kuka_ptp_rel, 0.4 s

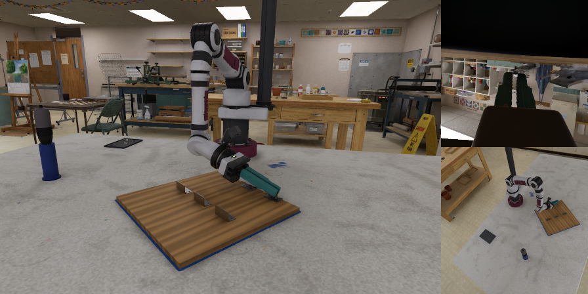R joints 10 64 114 80 84 -21, 414 156 37, 39 86 -32, -91 42 2, 6. Camera 1015 151 295, -95 -20 -26, -21 98 2

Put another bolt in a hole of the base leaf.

PTP_REL {A1 0.02, A2 0.33, A3 -0.24, A4 0.00, A5 0.03, A6 -0.11}
GRIP(6.6)
